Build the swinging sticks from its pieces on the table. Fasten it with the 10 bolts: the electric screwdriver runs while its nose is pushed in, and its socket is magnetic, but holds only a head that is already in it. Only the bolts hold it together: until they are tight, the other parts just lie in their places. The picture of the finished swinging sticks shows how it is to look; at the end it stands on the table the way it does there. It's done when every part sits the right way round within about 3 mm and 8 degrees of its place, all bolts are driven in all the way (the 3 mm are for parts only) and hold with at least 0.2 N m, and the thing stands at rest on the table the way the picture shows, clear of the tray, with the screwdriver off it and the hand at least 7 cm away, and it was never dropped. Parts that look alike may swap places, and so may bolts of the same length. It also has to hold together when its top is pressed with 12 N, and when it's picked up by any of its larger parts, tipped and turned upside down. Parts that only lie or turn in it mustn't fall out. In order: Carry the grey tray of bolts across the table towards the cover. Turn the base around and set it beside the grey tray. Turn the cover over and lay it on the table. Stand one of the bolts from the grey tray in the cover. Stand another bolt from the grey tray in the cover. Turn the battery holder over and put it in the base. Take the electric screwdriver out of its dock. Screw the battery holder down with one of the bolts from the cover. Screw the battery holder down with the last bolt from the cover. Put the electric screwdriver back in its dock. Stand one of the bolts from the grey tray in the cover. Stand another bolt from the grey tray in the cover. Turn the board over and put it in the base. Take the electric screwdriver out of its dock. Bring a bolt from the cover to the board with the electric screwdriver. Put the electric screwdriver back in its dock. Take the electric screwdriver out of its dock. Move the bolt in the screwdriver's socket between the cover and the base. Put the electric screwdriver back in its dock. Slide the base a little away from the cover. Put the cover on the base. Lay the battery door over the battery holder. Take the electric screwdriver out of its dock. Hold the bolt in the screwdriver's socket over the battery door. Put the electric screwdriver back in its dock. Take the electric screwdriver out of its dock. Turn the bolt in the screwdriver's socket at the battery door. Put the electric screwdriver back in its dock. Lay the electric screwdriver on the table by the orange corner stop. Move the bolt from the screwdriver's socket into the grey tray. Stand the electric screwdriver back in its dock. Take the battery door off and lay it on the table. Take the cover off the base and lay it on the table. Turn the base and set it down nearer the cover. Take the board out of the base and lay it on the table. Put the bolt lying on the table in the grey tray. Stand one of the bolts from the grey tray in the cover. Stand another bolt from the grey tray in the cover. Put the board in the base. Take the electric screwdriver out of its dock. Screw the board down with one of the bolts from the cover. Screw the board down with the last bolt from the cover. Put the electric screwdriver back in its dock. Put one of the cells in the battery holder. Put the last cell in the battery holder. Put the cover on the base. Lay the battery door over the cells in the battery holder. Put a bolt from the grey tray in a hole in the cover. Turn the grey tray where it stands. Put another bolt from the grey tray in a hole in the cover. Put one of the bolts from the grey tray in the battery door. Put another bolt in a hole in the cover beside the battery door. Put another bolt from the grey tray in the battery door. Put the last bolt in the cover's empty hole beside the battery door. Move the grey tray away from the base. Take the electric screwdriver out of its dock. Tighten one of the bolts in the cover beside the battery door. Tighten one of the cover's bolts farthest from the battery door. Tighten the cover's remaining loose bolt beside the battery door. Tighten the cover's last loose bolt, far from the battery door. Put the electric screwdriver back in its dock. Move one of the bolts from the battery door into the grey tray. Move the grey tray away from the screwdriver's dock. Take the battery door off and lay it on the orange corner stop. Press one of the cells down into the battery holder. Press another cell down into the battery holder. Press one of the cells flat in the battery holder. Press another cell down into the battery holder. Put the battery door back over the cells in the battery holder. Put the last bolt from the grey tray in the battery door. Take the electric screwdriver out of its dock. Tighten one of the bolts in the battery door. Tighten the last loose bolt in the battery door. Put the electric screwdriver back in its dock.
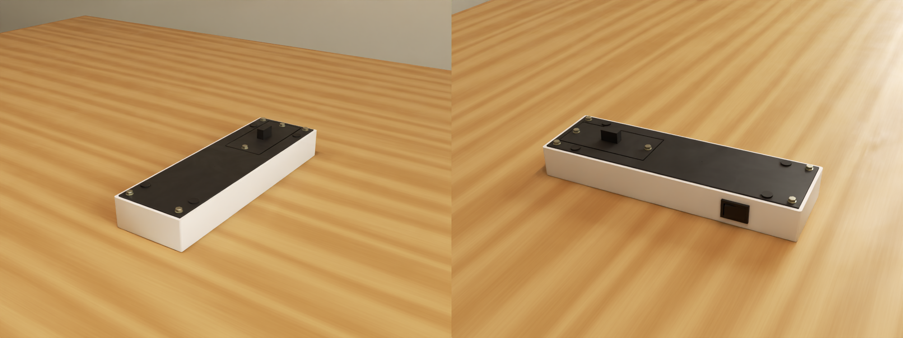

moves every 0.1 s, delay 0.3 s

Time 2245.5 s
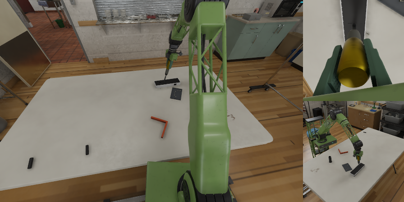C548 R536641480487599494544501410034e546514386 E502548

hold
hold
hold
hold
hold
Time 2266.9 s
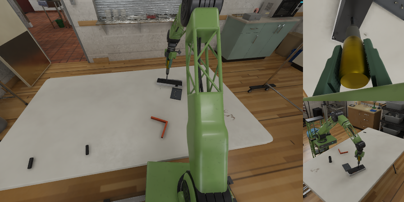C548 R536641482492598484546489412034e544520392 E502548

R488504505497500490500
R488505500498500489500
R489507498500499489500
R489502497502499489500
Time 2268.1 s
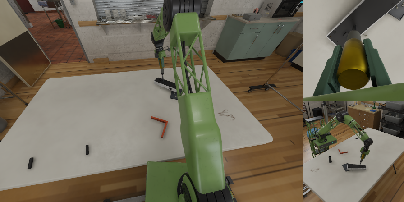C548 R523641482521597485543477413034e526523392 E502548

R497503489510500498500
R499502490510499500500
R501503490510500501500
R501505491510500503500
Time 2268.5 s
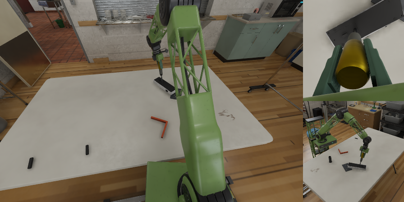C548 R520642478526596496543485411034e522516385 E502548

R504502489509500505500
R506504490507499505500
R507503490506499506500
R506504491506499508500
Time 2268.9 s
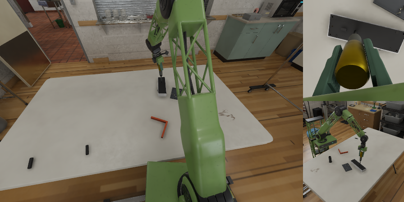C548 R521641473526596510544497410034e523509378 E502548

R509503493506500508500
R509503494506500509500
R511501496504500509500
R512500498502500509500
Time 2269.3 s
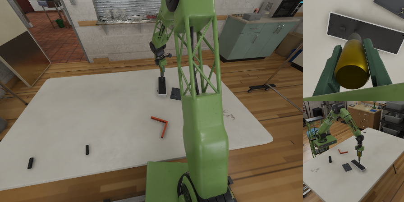C548 R524642469519596519546508411034e527503372 E502548

R512501500501500509500
R512501502501499509500
R513503503499500508500
R512503504499500507500
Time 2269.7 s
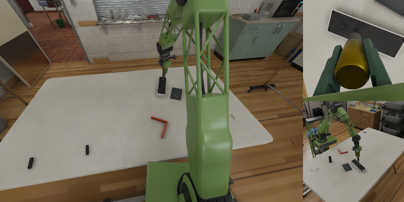C548 R528642467507597525545519412034e534499369 E502548

R511502504498500508500
R511502506497501508500
R511503509495500505500
R509502510495499504500
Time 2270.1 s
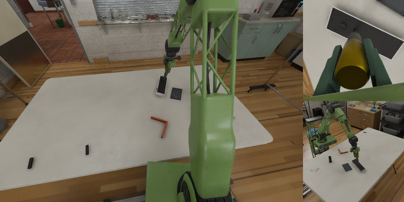C548 R533642468495597524544523413034e541499370 E502548

R507501509494499504500
R507500509493499504500
R504501511493499503500
R504501512493499502500
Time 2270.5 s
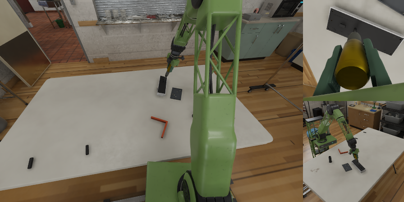C548 R537642471484597517542522412033e547502374 E502548

R501501511493500501500
R500499511493500500500
R498498510493499500500
R497500510493499498500
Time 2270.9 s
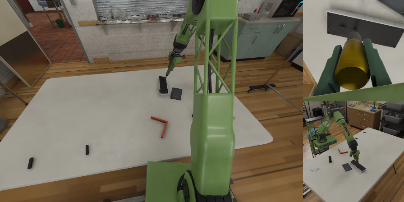C548 R539643475480598505543514411034e550508380 E502548

R496500510494499497500
R494502510494499496500
R493502510495499496500
R493499509495499495500
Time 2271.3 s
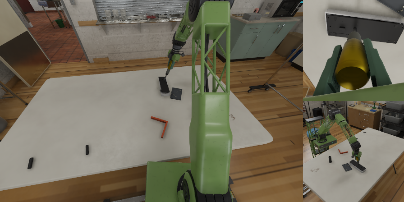C548 R539642479481598493544502410034e549515387 E502548

R492500508496500494500
R491500506498500493500
R490500505499499492500
R489500504500499493500
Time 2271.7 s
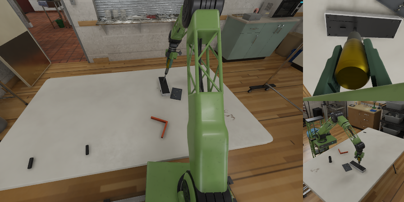C548 R536642483488598483545491411034e545522393 E502548

R491500503500500495500
hold
hold
hold
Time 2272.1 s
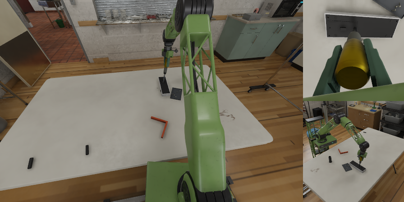C548 R532642485499598479545481413034e539526396 E502548

hold
hold
hold
hold
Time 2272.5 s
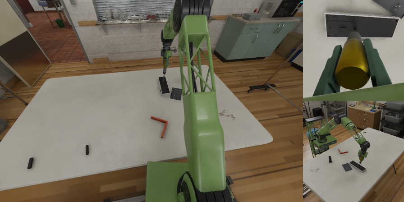C548 R531642485501598478544480413034e538526396 E502548

hold
hold
hold
hold
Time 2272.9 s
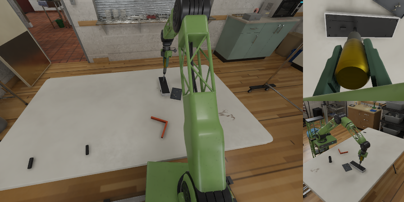C548 R531642485501598478544480413034e538526396 E502548

hold
hold
hold
hold
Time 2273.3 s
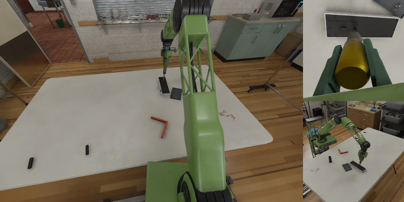C548 R531642485501598478544480413034e538526396 E502548

hold
hold
hold
hold
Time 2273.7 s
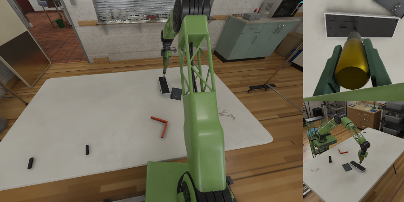C548 R531642485501598478544480413034e538526396 E502548

hold
hold
hold
hold
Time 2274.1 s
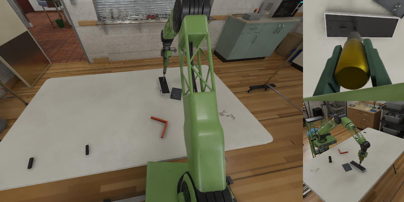C548 R531642485501598478544480413034e538526396 E502548

hold
hold
hold
hold
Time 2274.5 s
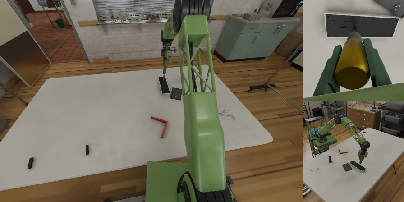C548 R531642485501598478544480413034e538526396 E502548

hold
hold
hold
hold
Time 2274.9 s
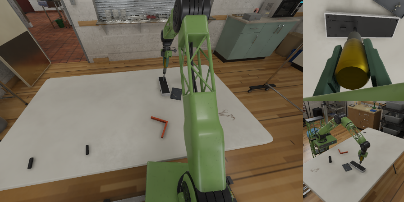C548 R531642485501598478544480413034e538526396 E502548

hold
hold
hold
hold
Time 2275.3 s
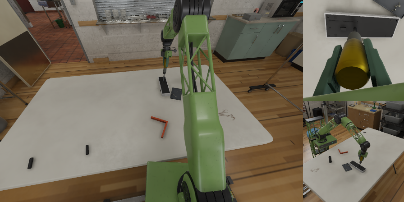C548 R531642485501598478544480413034e538526396 E502548

hold
hold
hold
hold
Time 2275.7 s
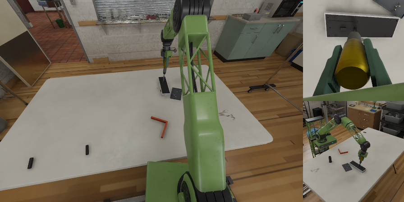C548 R531642485501598478544480413034e538526396 E502548

hold
hold
hold
hold
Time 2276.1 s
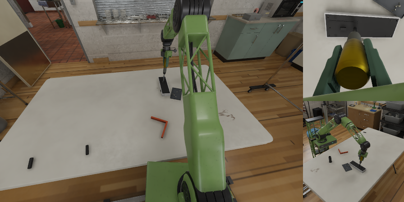C548 R531642485501598478544480413034e538526396 E502548

hold
hold
hold
hold
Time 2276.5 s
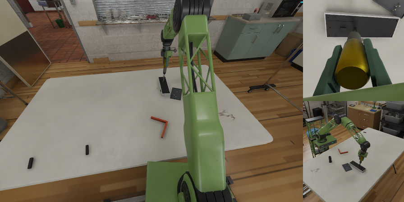C548 R531642485501598478544480413034e538526396 E502548

hold
hold
hold
hold
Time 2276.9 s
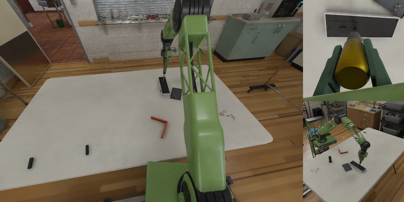C548 R531642485501598478544480413034e538526396 E502548

hold
hold
hold
hold
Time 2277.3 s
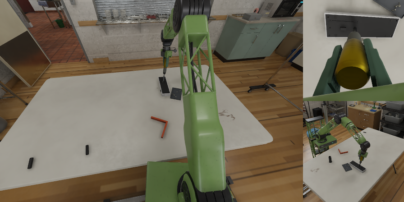C548 R531642485501598478544480413034e538526396 E502548

hold
hold
hold
hold
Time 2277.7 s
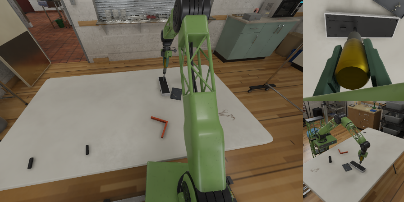C548 R531642485501598478544480413034e538526396 E502548

hold
hold
hold
hold
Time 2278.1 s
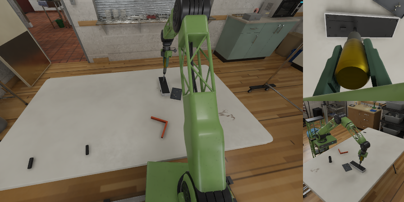C548 R531642485501598478544480413034e538526396 E502548

hold
hold
hold
hold
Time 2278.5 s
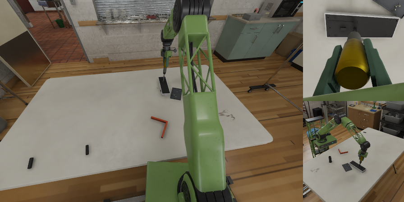C548 R531642485501598478544480413034e538526396 E502548

hold
hold
hold
hold
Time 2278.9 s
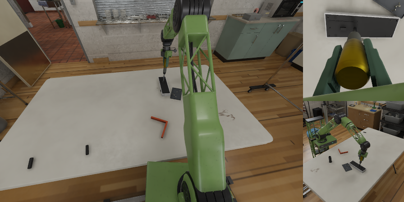C548 R531642485501598478544480413034e538526396 E502548

hold
hold
hold
hold
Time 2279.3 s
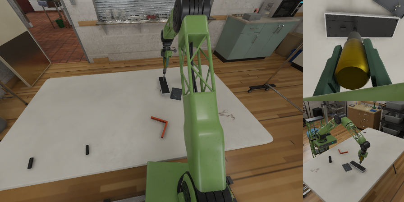C548 R531642485501598478544480413034e538526396 E502548

hold
hold
hold
hold
